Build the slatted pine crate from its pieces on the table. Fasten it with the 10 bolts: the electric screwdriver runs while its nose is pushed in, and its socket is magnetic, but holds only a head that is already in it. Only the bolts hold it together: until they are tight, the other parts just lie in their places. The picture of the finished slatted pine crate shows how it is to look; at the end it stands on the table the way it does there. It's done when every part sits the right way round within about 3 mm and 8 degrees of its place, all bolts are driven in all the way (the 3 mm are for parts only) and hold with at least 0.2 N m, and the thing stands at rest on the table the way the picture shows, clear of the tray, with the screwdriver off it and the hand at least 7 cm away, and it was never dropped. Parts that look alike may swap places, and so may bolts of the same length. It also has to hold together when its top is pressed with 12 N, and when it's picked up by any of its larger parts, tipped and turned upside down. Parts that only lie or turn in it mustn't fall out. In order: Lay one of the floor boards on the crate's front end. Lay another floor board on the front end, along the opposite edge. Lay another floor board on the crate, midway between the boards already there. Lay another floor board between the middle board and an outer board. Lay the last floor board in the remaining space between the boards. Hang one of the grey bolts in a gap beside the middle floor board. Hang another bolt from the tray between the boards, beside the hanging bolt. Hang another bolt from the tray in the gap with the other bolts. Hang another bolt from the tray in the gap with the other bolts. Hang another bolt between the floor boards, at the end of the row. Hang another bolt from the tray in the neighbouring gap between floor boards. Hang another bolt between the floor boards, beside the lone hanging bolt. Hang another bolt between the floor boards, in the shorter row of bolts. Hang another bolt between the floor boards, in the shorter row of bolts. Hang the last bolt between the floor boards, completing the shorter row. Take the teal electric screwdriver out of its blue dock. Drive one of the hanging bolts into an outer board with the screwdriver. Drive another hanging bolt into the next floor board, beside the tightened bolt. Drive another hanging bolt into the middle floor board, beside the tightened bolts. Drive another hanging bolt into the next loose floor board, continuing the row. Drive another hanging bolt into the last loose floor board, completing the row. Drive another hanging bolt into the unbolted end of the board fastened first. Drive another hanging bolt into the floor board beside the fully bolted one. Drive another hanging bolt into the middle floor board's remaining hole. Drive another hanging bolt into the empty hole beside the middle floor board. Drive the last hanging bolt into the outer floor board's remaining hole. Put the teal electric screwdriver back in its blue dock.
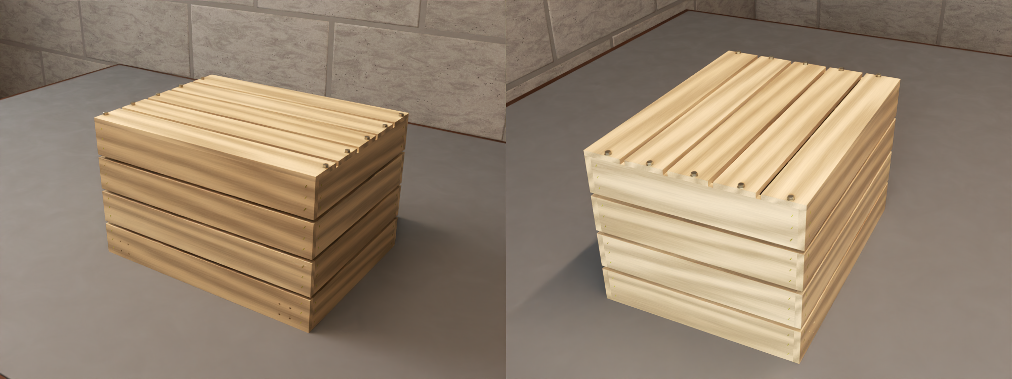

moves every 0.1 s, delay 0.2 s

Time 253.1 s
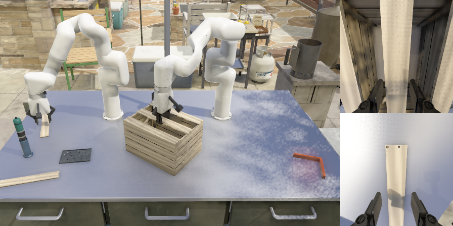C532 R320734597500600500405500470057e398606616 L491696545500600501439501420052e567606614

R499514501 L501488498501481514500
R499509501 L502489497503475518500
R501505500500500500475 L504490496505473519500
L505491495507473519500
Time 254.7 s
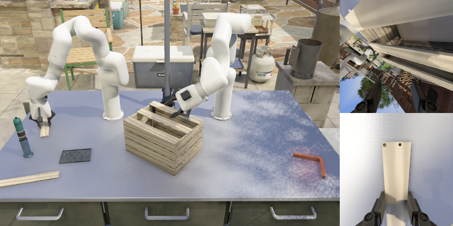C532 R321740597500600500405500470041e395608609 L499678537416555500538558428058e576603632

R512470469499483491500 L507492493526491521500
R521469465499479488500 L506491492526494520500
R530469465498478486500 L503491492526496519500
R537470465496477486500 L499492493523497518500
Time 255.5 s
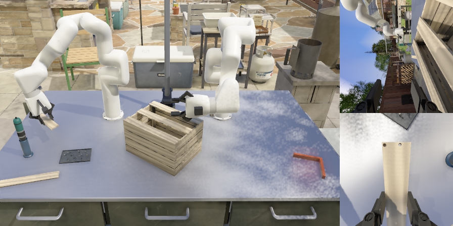C532 R338718576525597500431518430041e402604622 L502671531400503499503600497058e576605616

R548474475490478485500 L490501501
R549477476490479485500
R549478477489479486500 L499500500
R549478479487480486500
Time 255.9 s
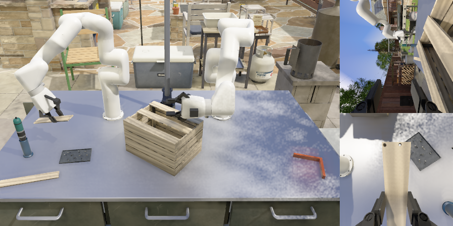C532 R357707566544590500462518409041e404604627 L497672531400500500500600500058e575605613

R549479481486481486500
R551480481485481486500e498500506
R554481481485482486500
R553482483484484486500
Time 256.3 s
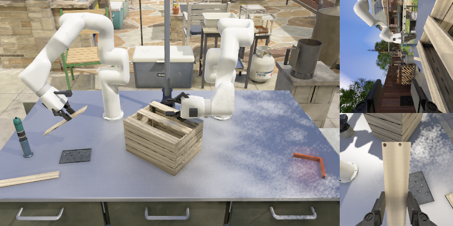C532 R378698557560580500493505400041e405604629 L496672531400500499500600500058e575605613

R554481483483484486500
R553481484482485486500
R554481486481485486500
R551482487481487486500
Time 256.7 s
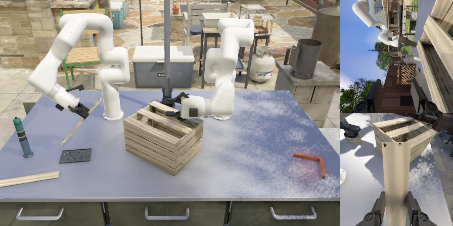C532 R401689549575566500518480404041e404604631 L497672531400500499500600500058e575605613

R553482487480488486500
R552483488480489487500
R553482489479490486500
R556484490479491486500
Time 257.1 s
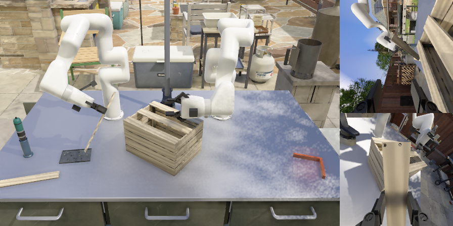C532 R424682543586550501530449419041e404604631 L497672531400500499500600500058e575605613

R555487491478493486500
R558487494478493486500
R557487496477495486500
R557488499477496486500
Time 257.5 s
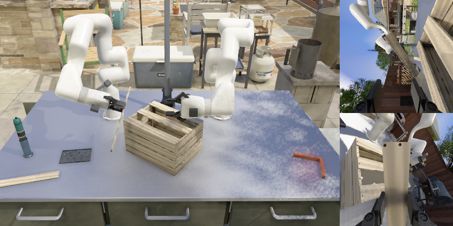C532 R447675538594533501528422444041e405604630 L497672531400500499500600500058e575605613

R554491504478497487500
R550496511479498487500
R543501517481499488500
R527505518486500491500
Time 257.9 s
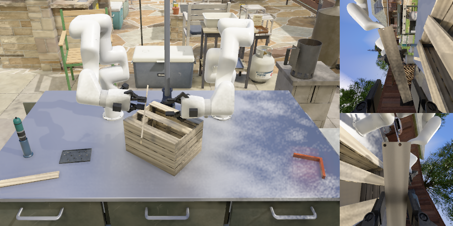C532 R472669538599514501514404477041e407604627 L496672531400500499500600500058e575605613

R513506515491501495500
R503505508496501497500
R502502503
hold
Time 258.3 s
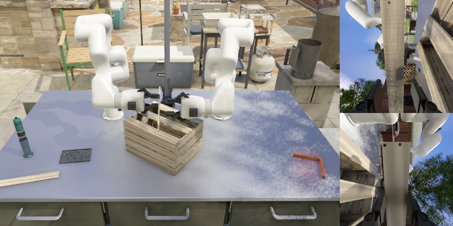C532 R485671544600501500501400499041e408603626 L497672531400500499500600500058e575605613

hold
hold
hold
hold
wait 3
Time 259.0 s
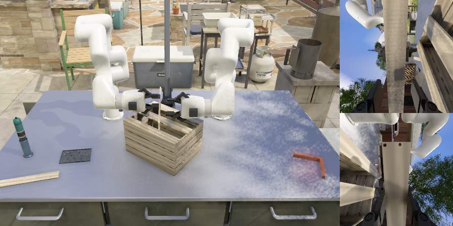C532 R485671545600500500500400500041e409603626 L497672531400500499500600500058e575605613

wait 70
L498500500
L492499501
L487499501
L486499500501500499500
L489499499
L494499500
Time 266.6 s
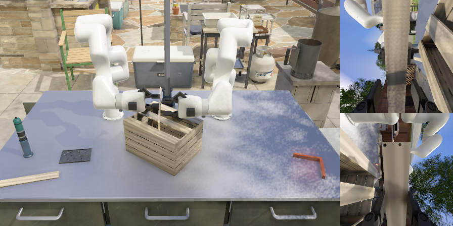C532 R485671545600500500500400500041e409603626 L493671531400500499500600500058e575605613

L499501499500500500500
hold
L500500500500500500475
hold
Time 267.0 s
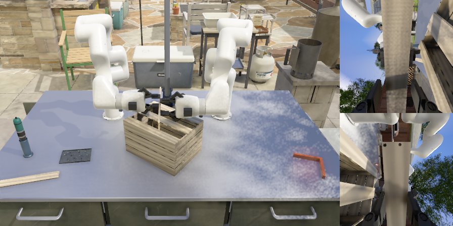C532 R485671545600500500500400500041e409603626 L490671531400501500501600501058e574605613

hold
hold
hold
hold
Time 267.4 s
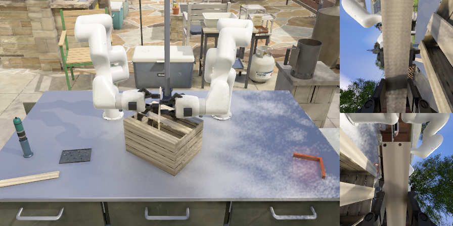C532 R485671545600500500500400500041e409603626 L490671531400501500501600501042e574605613

hold
hold
hold
hold
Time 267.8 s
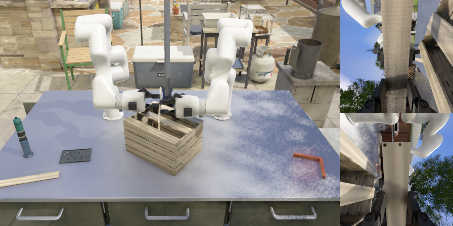C532 R485671545600500500500400500041e409603626 L490671531400501500501600501042e574605613

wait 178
R500500500500500501516
hold
hold
hold
hold
hold
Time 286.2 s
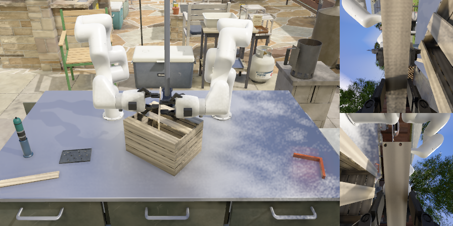C532 R485671545600500500500400500053e409603626 L490671531400501500501600501042e574605613

hold
R497500500 L505500500
R494500501 L509499500500500499500
R487500501 L512492501505500492500
R480500500 L511484504510500483500
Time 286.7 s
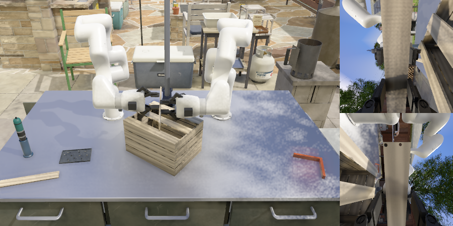C532 R484671545600500500500400500057e409603626 L492671531400501500501600501042e574605613

R469497494504500505500 L510478508513498476500
R461494490509500511500 L508478515515496473500
R451498482511501514500 L506481522515494472500e501502551
R447510481512501515500 L505488525514493471500
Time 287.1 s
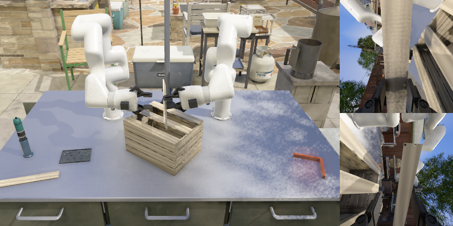C532 R474670544600505500505400495057e407604628 L496665534404527500526595517042e576603626

R445516481513502516500 L501502528514492471500
R448517482513503516500 L498513528513490472500
R449517482512504516500 L496523525512489472500
R451516482511504516500 L497528518511489472500
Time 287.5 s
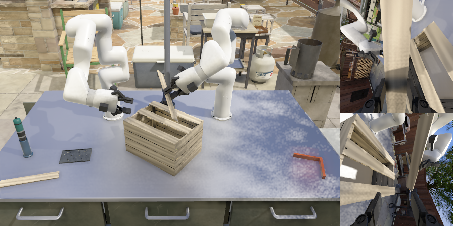C532 R451674537596527500527406477057e406604628 L498662545423564499558570540042e577605645

R451518480511505516500 L499533513510487472500
R449521479512506516500 L499534511508486471500
R448523480512506516500 L500534508506485471500
R449523481511507516500 L501532505505485472500
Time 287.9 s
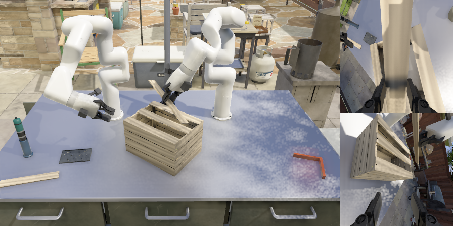C532 R429682529587549499544420458057e408604620 L498674552456590499571535561042e573606648

R451523481510508516500 L501528502504487476500
R451522481509508515500e506509470 L501523500502489480500
R451521481509508516500 L500518500500493488500
R452519481508509516500 L500513501500498496500
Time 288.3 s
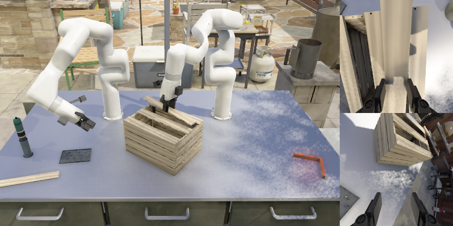C532 R407692521574567500554440441057e409607607 L498687554493600500564504577042e568604638

R452520479507510516500 L501508501
R451524479507511516500
R452525480507511516500
R452525482506511516500 L500500500
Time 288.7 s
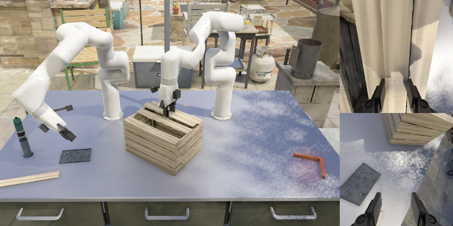C532 R385701512556583500556462427057e410612594 L499692554500600500561500580042e567604631

R452525482505512516500
R453527481504512516500e501522473
R453528482503512516500
R453529483502512515500
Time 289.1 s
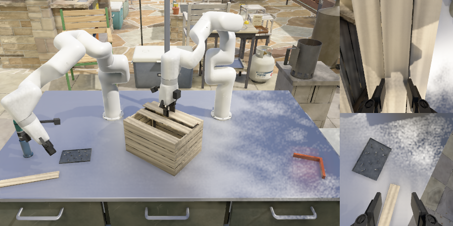C532 R364712504536593500549482415057e409620582 L499692554500600500561500580042e567604632

R452529482502513516500
R456529481501513516500
R464526481500511514500
R470523488500509511500
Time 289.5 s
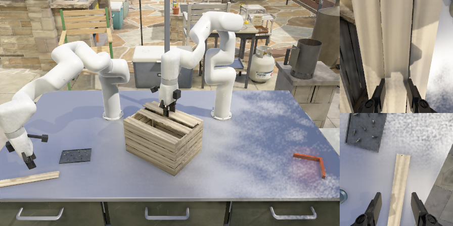C532 R344724497514599501535496406057e408632570 L499692554500600500561500579042e567604632

R483518492499506507500
R496513496
R500507498
hold
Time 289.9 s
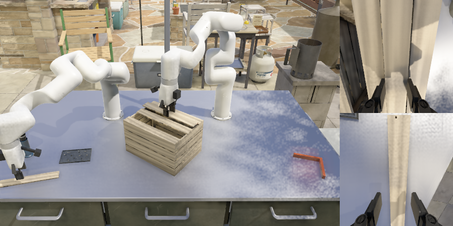C532 R333733492501600500524500403057e406642564 L499692554500600500561500579042e567604632

hold
hold
hold
hold
hold
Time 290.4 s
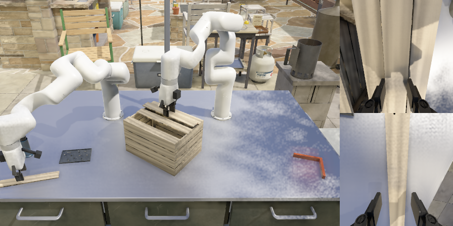C532 R333735492500600500524500403057e406642564 L499692554500600500561500579042e567604632

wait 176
R500501500
R500505500 L500503499
R500511500 L500506499501500499500
R500515499e502510495 L500506500
R500515499 L499503500
R501510498 L500502501
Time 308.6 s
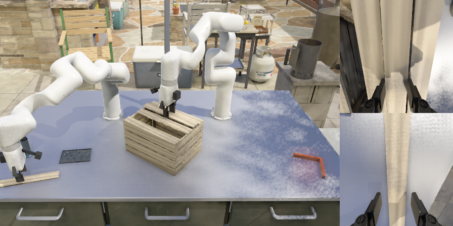C532 R333737492500600500524500403057e406643563 L499693554501600501561499579042e568604630

R498504500500500501475 L501503501
hold
L501502500500500500515
L501501500500500500510
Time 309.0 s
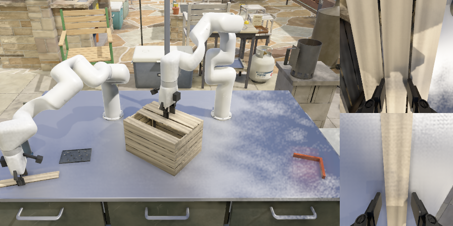C532 R333741491500600500524500403057e406646562 L498694554501600501561499579042e568604629

R500500500
hold
hold
hold
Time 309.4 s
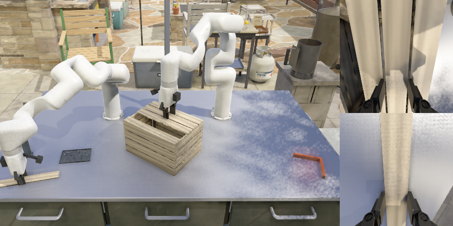C532 R333741491500600500524500403042e406646562 L499695554501600501561499579049e568604630

hold
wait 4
R500498500
R501495499
R501489500
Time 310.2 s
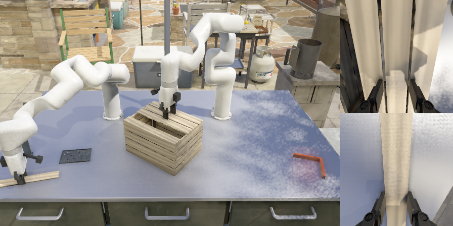C532 R333741492500600500524500403041e406646562 L499695554501600501561499579052e568604629

R502483501499499499500
R509473502494494493500
R519464502488488485500
R526456504483485481500
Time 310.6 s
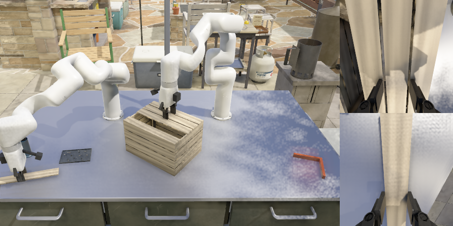C532 R334736492501600498526498403041e407644563 L499695554501600501561499579052e568604629

R532456508481484480500
R538458508479484481500
R540458509477484482500
R541458509476485483500
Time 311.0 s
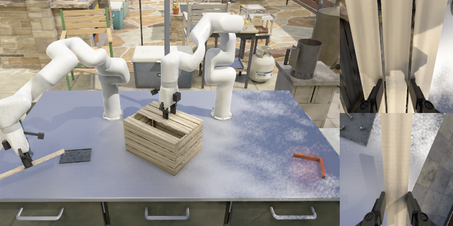C532 R346717494530593476542465416041e403628575 L499695554501600501561499579052e568604629

R541459509475486483500
R540460509474487484500
R537460511473489485500
R535460511473491486500
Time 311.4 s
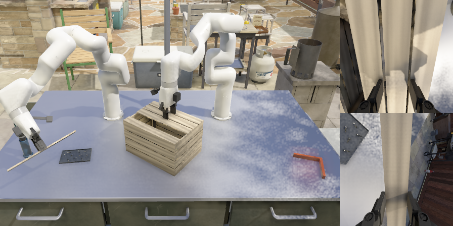C532 R364700498557570456545429446041e401615590 L499695554501600501561499579052e568604629

R532463510475492487500
R524473507482494490500
R516483505488497494500
R508492502494499497500
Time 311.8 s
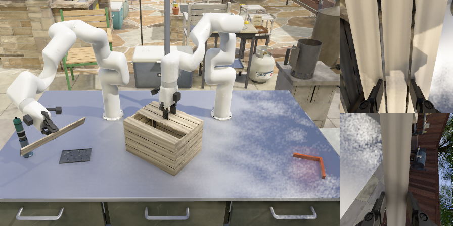C532 R378684502573539444535408482041e400610601 L499695554501600501561499579052e568604629

hold
R501500500499499499500
R500500500
hold
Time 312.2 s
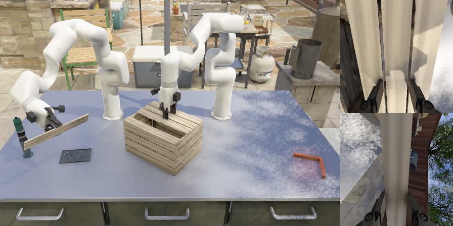C532 R381680503575531442531406490041e400609604 L499695554501600501561499579052e568604629

hold
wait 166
R501500500 L500499500
R506499502503501500500 L500493500
R514498505508502500500 L502487500500502500503
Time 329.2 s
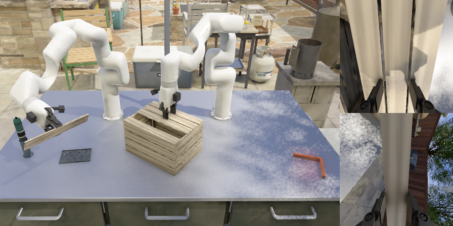C532 R381681503576531442531405491041e400609603 L499695554501600501561499579052e568604629

R527495508514505501500 L516483498500512500503
R539494511520507502500 L534484497500523500503
R548493514524509502500 L548487495500530501496
R550495517526511503500 L553492496500533500500
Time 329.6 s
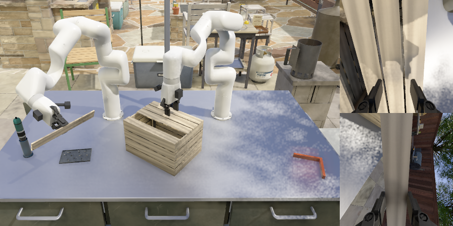C532 R389679505573539444530408475041e403606610 L504689553501600501570499571055e568604633

R551496517525512503500 L554495495500534500500
R552496516525513503500 L552496496501534500500e505504519
R552497517524514504500 L553498496501533500500
R549498517523515505500 L551499496500533500500
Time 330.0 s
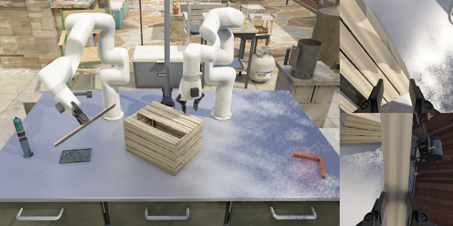C532 R411677512563561452524426438041e409603632 L526686551500600500596500529051e570606646

R550499516522517505500 L553500496500534499500
R548499514521518505500 L551499496500534499500
R550499514521519505500 L553500496500534500500
R550501514520519506500 L554501495500533500500
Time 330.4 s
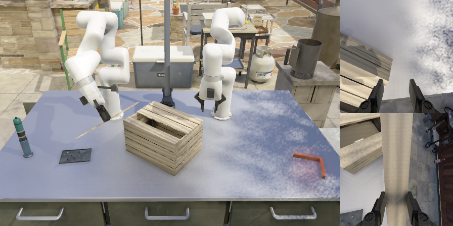C532 R433677519548579462510452413041e413605644 L549685549500600500598500479051e573607652

R549502517519519507500 L553501495500533499500
R549501519518521508500 L554500495500533499500
R552503518516522509500 L554500494500534499500
R552508516515522509500 L552500494500534500500
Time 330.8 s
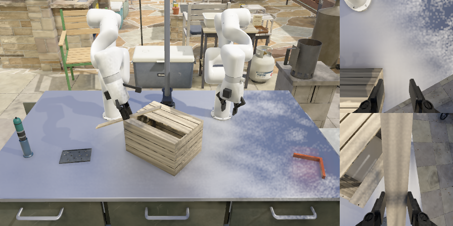C532 R455677525531592476485480403041e418605644 L573685547500600500575500434051e577607653

R550513516515522510500 L551499494500532500500
R546517515513522511500 L548499495500529499500
R533523511511519510500 L535500497500521499500
R521527507508515508500 L522502499500513499500
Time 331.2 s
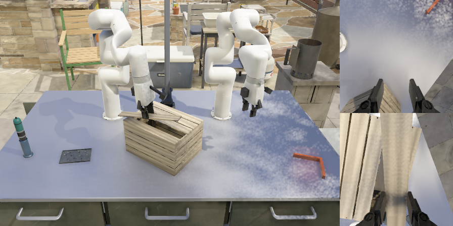C532 R477681532511599491456497410041e422604634 L595685544499600500535500406051e580606649

R509522503504509504500 L510500499499507499500
R504513502501503501500
R501505500 L500500500500500500500
hold
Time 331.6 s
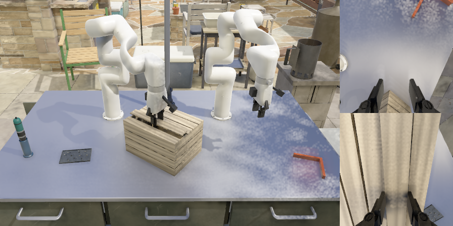C532 R485691535500600499440500420041e421604618 L604685544500600500517500401051e582606647

hold
hold
hold
R500500500
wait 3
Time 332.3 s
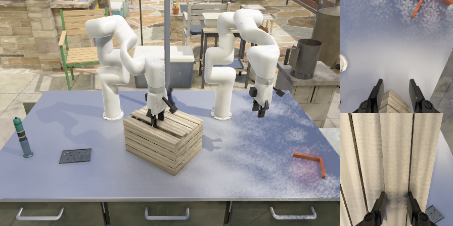C532 R485692535500600500440500420041e421605617 L603686544500600500518500402051e582606647

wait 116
R500501500
R499503500
R498505500501500501500
R498504500
R499503500
R500502500
